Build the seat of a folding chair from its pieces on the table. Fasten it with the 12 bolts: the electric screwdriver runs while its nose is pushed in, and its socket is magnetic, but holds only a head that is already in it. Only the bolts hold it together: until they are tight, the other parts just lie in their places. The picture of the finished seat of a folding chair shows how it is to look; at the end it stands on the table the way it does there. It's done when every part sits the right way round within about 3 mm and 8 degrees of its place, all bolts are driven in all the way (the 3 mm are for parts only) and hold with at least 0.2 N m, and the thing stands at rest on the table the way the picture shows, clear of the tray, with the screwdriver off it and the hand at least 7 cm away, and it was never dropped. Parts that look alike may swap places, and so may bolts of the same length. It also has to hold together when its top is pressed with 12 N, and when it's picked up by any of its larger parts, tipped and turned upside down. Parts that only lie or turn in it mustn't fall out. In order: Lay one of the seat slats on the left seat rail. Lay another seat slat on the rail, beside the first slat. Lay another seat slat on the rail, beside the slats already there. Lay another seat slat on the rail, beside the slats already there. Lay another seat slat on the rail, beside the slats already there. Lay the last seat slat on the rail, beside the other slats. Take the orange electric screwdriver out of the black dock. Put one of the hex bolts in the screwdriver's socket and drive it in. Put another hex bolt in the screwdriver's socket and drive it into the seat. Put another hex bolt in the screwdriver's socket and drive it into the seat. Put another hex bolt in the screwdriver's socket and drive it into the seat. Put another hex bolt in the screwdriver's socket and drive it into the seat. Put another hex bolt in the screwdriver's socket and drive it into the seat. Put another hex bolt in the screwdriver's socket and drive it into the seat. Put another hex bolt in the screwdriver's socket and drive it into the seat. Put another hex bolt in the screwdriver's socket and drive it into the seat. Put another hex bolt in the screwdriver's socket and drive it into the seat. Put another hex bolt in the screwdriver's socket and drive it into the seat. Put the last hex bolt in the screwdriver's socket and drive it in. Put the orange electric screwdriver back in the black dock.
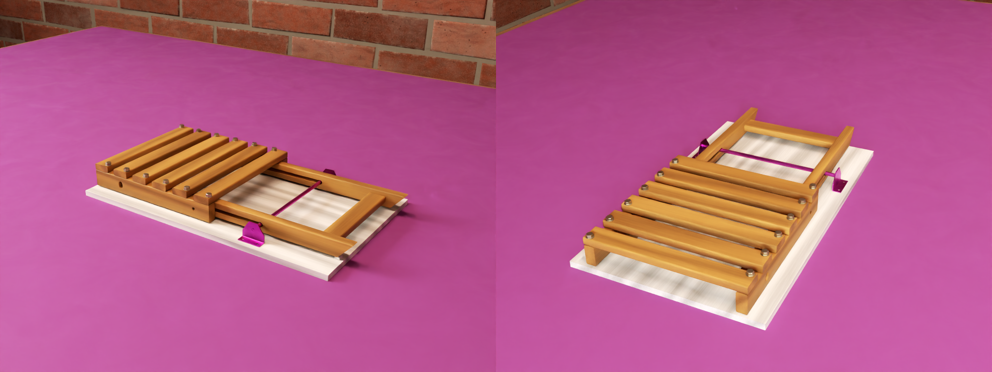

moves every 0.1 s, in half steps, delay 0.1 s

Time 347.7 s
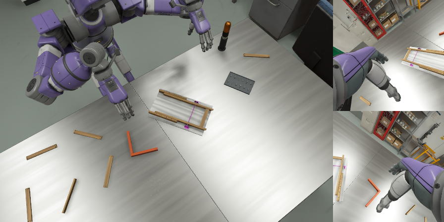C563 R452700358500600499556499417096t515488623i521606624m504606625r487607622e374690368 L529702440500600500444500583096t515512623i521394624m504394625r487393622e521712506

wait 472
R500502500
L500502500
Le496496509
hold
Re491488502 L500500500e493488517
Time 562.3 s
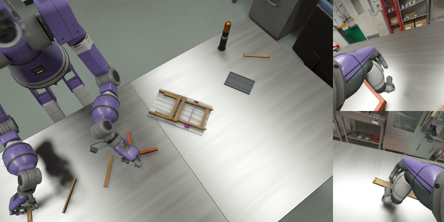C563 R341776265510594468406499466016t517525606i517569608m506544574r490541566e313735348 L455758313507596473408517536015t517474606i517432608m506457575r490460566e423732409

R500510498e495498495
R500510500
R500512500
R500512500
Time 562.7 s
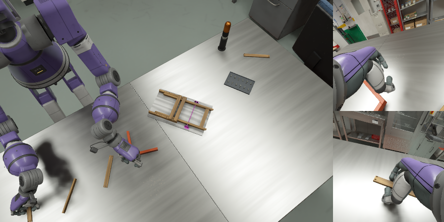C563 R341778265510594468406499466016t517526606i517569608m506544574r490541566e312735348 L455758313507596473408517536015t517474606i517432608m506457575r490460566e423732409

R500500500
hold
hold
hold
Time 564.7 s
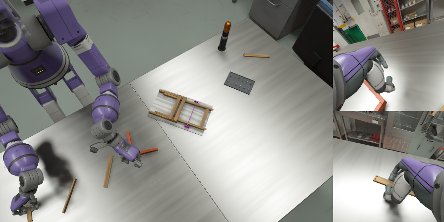C563 R341778265510594468406499466006t517532606i518562607m506544566r490542558e312735348 L455758313507596473408517536015t517474606i517432608m506457575r490460566e423732409

hold
hold
Rt500503499
Ri500497499
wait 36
R500494500t500505498i501494497 L500498500498500502500
R500482500t500508497i501492496m500500499r500501499 L498496502495500505500t500501500
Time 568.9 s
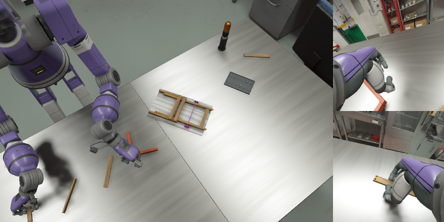C563 R341777265510594468406499466006t518532606i518562607m506545565r490542558e312735348 L455758313507596473408517536015t517474606i517432608m506457575r490460566e423732409

R500462498m500500498r500501498 L493492505491502515500i500499500
R500444498i502491496 L488488508486502522500
R507430503497496495500 L486482512480502529500
R518426512494492489500m500500499 L483478513475504534500
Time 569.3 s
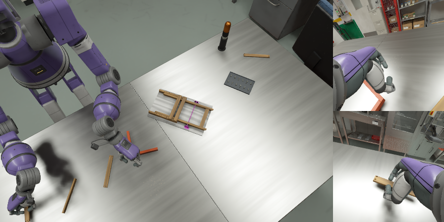C563 R342767265512594467406500465006t517532606i518562607m506545563r490543556e312735347 L452756314493593464407507536016t517475606i517431608m506457575r490460566e423733413

R532424522490488478500t501509496i501492496e487504514 L481476513472504539500t500501500
R549434532488482467500 L483478513472504541500
R560442538486474457500 L481478513472504541500i500499500
R567446541483468450500 L479476512472504541500
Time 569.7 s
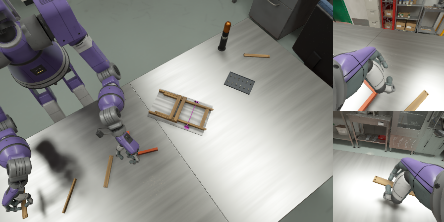C563 R350754270531587463411513456006t517532607i518562608m506545563r490543556e310736352 L448751315470580449408490539017t517476606i517431608m506457575r490460566e422734421

R573448546484464446500e470514553 L477476512472504541500
R578458549486462446500 L477480512472504541500
R582466552488460445500 L477484512472504541500
R583470556490458445500e467504547 L477484512472504539500e492504533
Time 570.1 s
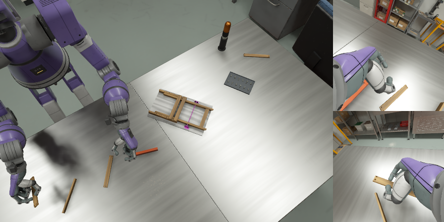C563 R369743281573561469439538431006t517532607i518561608m506545563r490543556e305739363 L442745318445553435416470546018t517476606i517430608m506457575r490460566e419736427

R585470559492456446500 L475486512472504541500
R585468559496456448500 L476488510472504541500
R587468555498454449500 L474490507470504541500
R588472551499452451500e472490476 L476492508472504539500
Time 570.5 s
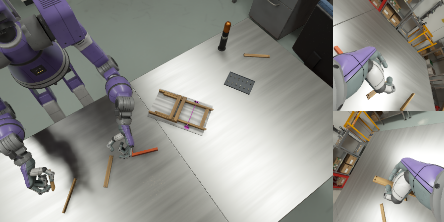C563 R386735292594532491475549417006t517532607i518561607m506545563r490543556e299739368 L437741319433525430427458554018t517476606i517430608m506457575r490460566e416737433

R586474553503452454500 L474492509472504541500
R586472559507452454500 L474492509472504541500
R579474558508456459500 L473492505473504538500
R574476551509460463500 L471488501475504534500e479506502
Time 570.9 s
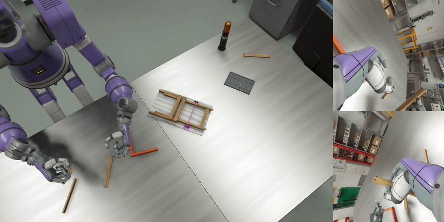C563 R404728305597500524520552417006t517532607i518561607m506545563r490543556e297736359 L432738321429491430442451565018t517476606i517430608m506457575r490460566e410738434

R558482537509468473500 L467486490481502527500e493502505
R544488525508476481500 L463486481488502518500e502500502
R528492513504486489500 L462486474494502511500
R513498505 L466488473e504500491
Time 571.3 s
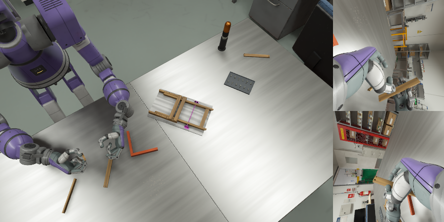C563 R415723313588481542546550427006t517533607i518561607m506545563r490543556e299735351 L425735319431471433451450572018t517476606i517430608m506457575r490460566e409739434

R504500501500498500500 L476488477e515496497
L488492488e520496502
L495496495
R500502500 L498500498
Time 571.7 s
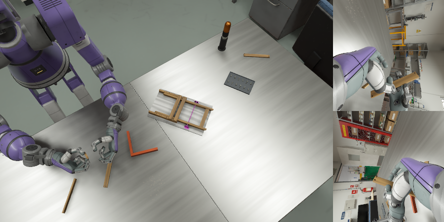C563 R416723314588480544548550428006t517533607i518561607m506545563r490543556e300735351 L420733315431470434452450572018t517476606i517430608m506457575r490460566e411738434

hold
hold
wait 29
L498498502498500500500
L489496502
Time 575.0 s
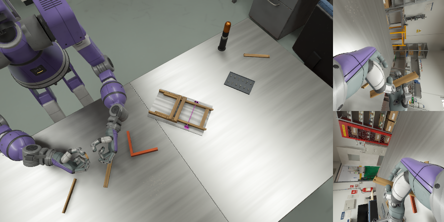C563 R416723314588480544548550427006t517533607i518561607m506545563r490543556e300735350 L420733315431470434452450572018t517476606i517430608m506457575r490460566e411738434

L481492505498498502500
L468490506495498503500
L460488505495500505500
L466488498e493500507
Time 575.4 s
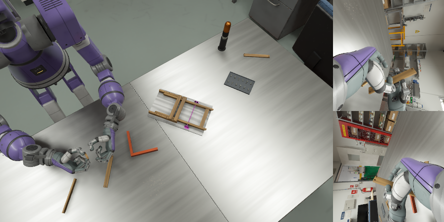C563 R416723314588480544548550428006t517533607i518561607m506545563r490543556e300735350 L415731316432467434452451573018t517476606i517430608m506457575r490460566e407739435

L477490492e509498504
L484494489e514496501
L489498492
L495500495e508498500
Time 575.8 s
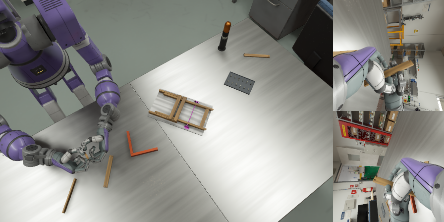C563 R416723314588480544548550427006t517533607i518561607m506545563r490543556e300735351 L411729314433466434453451573018t517476606i517430608m506457575r490460566e409738435

hold
L500500500
Lt500497500i500504500
Lt500498500i500502499m500500499
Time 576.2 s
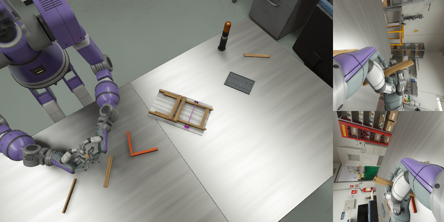C563 R416723314588480544548550428006t517533607i518561607m506545563r490543556e300735351 L410729314433466434453451573018t517476606i517430608m506457575r490460566e410738435

Lt500496499i500504498m500500497r500500498
Lr500500497
Lm500500497r500500497
Lt500498500i500501500m500500497r500500497
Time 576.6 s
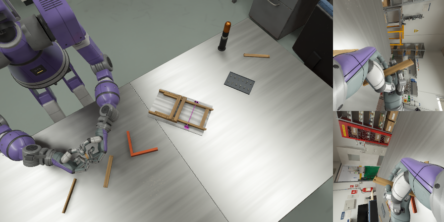C563 R416723314588480544548550427006t517533607i518561607m506545563r490543556e300735351 L410729314432466434453451573011t517472605i518434606m506457572r490460564e410738436

Ri501493497 Li500502500m500500497r500500497
Lt501498500m500500497r500500497
Lm500500497r500499498
Lt500498500i500502500
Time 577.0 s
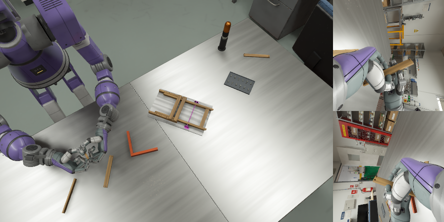C563 R416723314588480544548550427006t517533607i518562608m506545563r490543556e300735351 L410729314432466434453451573008t517470605i518436606m506457567r490459560e410738436

Rt501509495 Lt500498500m500499498r500499499
Li500502500
Lt500498500i500502500
Li500503500
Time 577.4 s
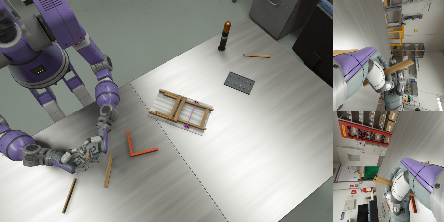C563 R416723314588480544548550427006t517533606i518562608m506545563r490543556e300735351 L410729314432466434453451573007t517468606i518437607m506456566r490458559e410738435

hold
Lt500498499
Lt501497499i501503499
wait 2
Lt500497499
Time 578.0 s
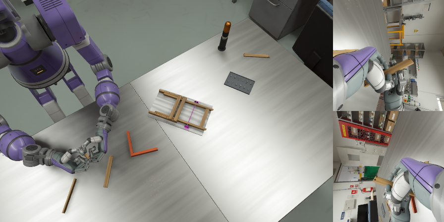C563 R416723314588480544548550427006t518533606i518562608m506545563r490543556e300735351 L410729314432466434453451573006t518468606i518438607m506456566r490458559e410738436

hold
hold
Li500504499
hold
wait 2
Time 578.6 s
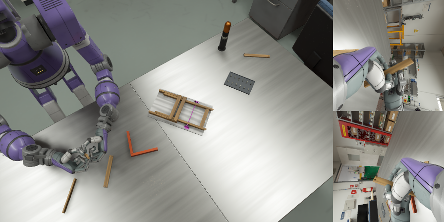C563 R416723314588480544547550427006t518533606i518562608m506545563r490543556e300735351 L410729314433466434453451573006t518468606i518438608m506456566r490458559e410738436

hold
hold
Ri502492496
hold
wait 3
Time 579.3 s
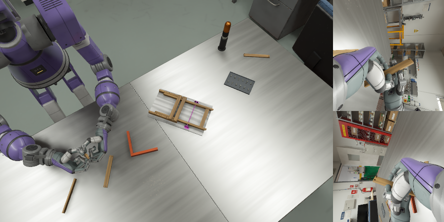C563 R416723314588480544547550428005t518533606i519561607m506545563r490543556e300735351 L410729314432466434453451573006t518468606i518438608m506456566r490458559e410738435

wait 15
Li501504498
hold
hold
hold
hold
hold
hold
hold
hold
Ri500493497
hold
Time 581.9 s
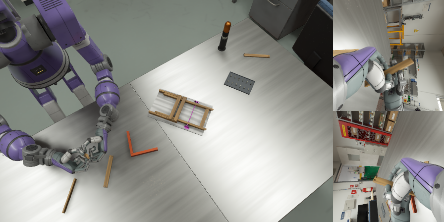C563 R416723314588480544548550428005t518533606i519561607m506545563r490543556e300735351 L410729314432466434453451573006t518468606i518438608m506456566r490458559e410738435

Rt501509495
hold
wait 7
Lt500495498i501505497
Lt500492497i501508496m500500499r500499499
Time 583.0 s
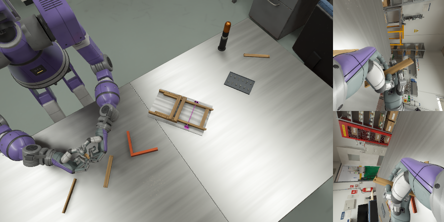C563 R416723314588480544548550427005t518533606i518561607m506545563r490543556e300735351 L410729314433466434453451573006t518468606i518439607m506456566r490458559e410738436

Rt501505497i501496498 Lm500500498r500499498
Rt500501500i500499500
Rt500499500i500501500 Li502509496
Rt500498500i500502500 Lt501491496m500499499r499499499
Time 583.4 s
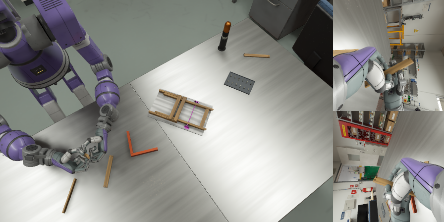C563 R416723314588480544548550428006t518532607i518561608m506545563r490543556e300735351 L410729314433466434453451573005t517468607i518439607m506456564r490457557e410738436

hold
hold
R498500500t499496500i499504500
R493502497
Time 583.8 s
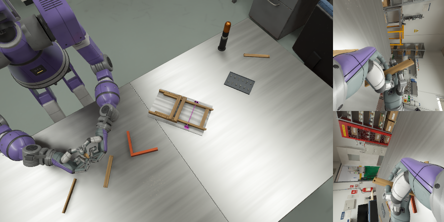C563 R416723314588480544548550428010t518530606i518564608m506545563r490543556e300735351 L410729314432466434453451573006t517468607i519439607m506455563r489456556e410738436

R481506490t499496500i499504500m500500502r500499501
R467512481m500499506r500499505
R452514477m500498507r500498506
R440516472498498500500m500499507r500498506 L502500502500500498500
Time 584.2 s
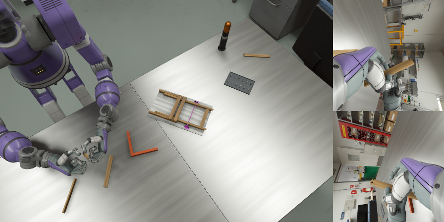C563 R408726310588480544548550428015t517526606i517568608m506543569r490541562e294733350 L410729314432466434453451573006t517468607i519439607m506455563r489456556e410738436

R442518473491494502500m500500505r500499505 L512500512503498494500
R456522475485488503500m500501504 L528502526509498487500
R479526484477482506500 L545504541514498478500
R503524494468476506500m500500501 L563502555520496469500
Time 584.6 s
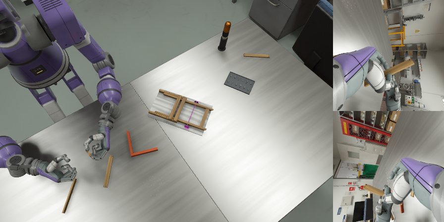C563 R401730306584487552552544427015t517526606i517568608m506544574r490540565e289731347 L415730319431476432448451570006t517468607i519439607m506455563r489456556e415737441

R518524503462472509500 L577500568523496464500
R525524509459470511500 L585500577526496458500
R526524511457470510500 L584502581529496457500
R529522510457470510500 L582504581529494457500
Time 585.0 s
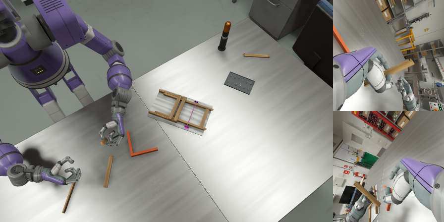C563 R405737309570512570566525430015t517526606i517568608m506544574r490540566e296729340 L434732336432513428430458558006t517468607i519439607m506455563r489456556e427728454

R528522511457470512500 L581504578529494457500
R528522511457470512500 L581506576529496457500
R528524513457470510500 L582508575529496457500
R530528514457470510500 L579516576529496457500i501508496
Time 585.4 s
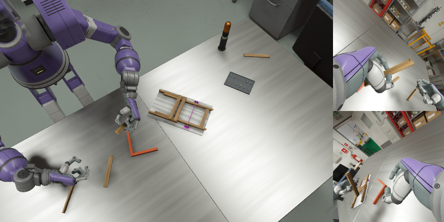C563 R409742311554536576578513438015t517526606i517568608m506544574r490540566e303726332 L449734349442543431419469549006t517468607i519439607m506455563r489456556e435717467

R530530516457472510500 L574522573529496457500t502491496
R530532516457470510500 L572528573529496457500
R528534515457470510500 L570532570526494458500
R530534516457470510500 L572538573526494458500t501491496
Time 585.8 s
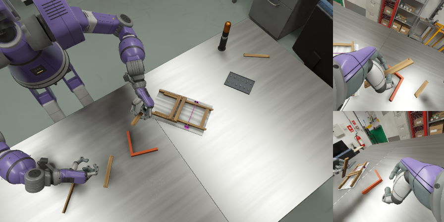C563 R415749314535561571589502454015t517526606i517568608m506544574r490540566e312723327 L465740365462571440410487542006t518468607i519439607m506455563r489456556e437708475

R529534518457472512500 L573542575526494458500
R529532518457470510500 L578544572528496459500
R528532515459470511500 L577544568528496461500
R526534515459472511500 L575544565526494460500
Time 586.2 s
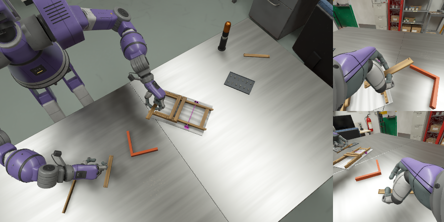C563 R420758317513584552597499477015t517526606i517568608m506544574r490540566e321720324 L484751381490590457408508539006t518468607i519439607m506455563r489456556e435705480

R523538517462474509500 L570546562526494460500
R519544518468478506500 L559546554523496466500
R514546513478486506500 L544544539517496475500
R511546506487492504500 L528546526512496482500
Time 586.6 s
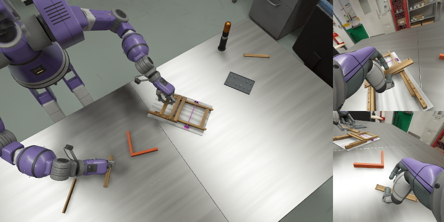C563 R423766319503593536599500490015t517526606i517568608m506544574r490540566e327720325 L495759391510595469410522538006t518468607i519439607m506455563r489456556e430709480

R506540501494496501500 L515544515506498489500
R502530500 L507542505
R500518500498500500500 L504528501500500498500
L500518500
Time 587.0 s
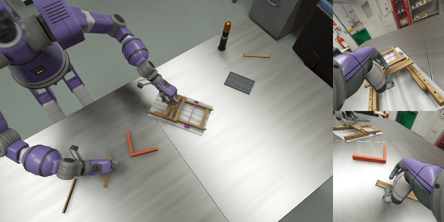C563 R424773319502594533600501492015t517526606i517568608m506544574r490540566e329721326 L498768393515595472411525538006t518468607i519439607m506455563r489456556e427714478

L498508500
hold
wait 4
Lt500492496i501507496
Lt500493497i501506497
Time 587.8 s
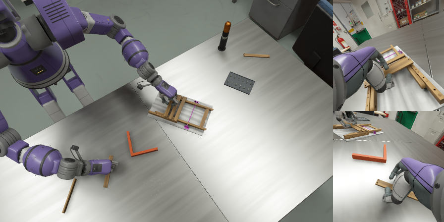C563 R424773319502594533600501492015t517526606i517568608m506544574r490540566e329721327 L498769393515595472411526538006t518468607i519439607m506455563r489456556e427714477

hold
Lt500494497
Li500505497
hold
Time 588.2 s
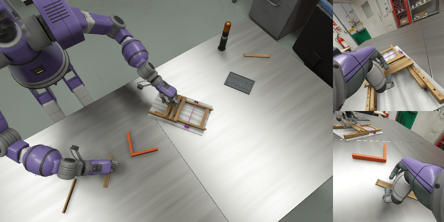C563 R424773319502594533600501492015t517526606i517568608m506544574r490540566e329721327 L498768393515595472411526538006t518468607i519439607m506455563r489456556e427714477

hold
Lt500495497i501505498
hold
hold
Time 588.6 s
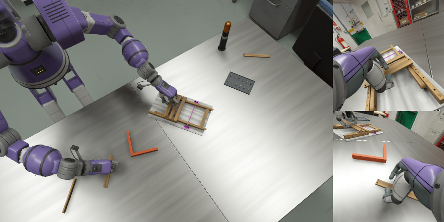C563 R424773319502594533600501492015t517526606i517568608m506544574r490540566e329721327 L498768393515595472411526538006t518468607i518439607m506455563r489456556e427714477

hold
hold
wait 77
L500502500497500504500
L500502500497500507500
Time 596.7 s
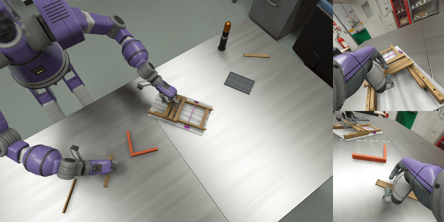C563 R424773319502594533600501492015t517526606i517568608m506544574r490540566e329721327 L498769393514595471411525538006t518468606i518439607m506455563r489456556e427714477

L502504500497502506500
L500506500
L500508500
L500506500
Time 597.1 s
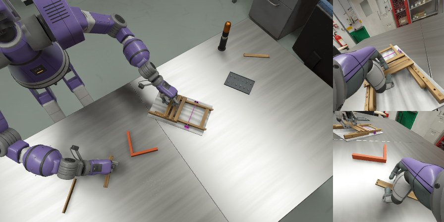C563 R424773319502594533600501492015t517526606i517568608m506544574r490540566e329721327 L498770393512595470411523538006t518468606i518439607m506455563r489456556e428713477

L500506500
L500506500
Lt500495498
hold
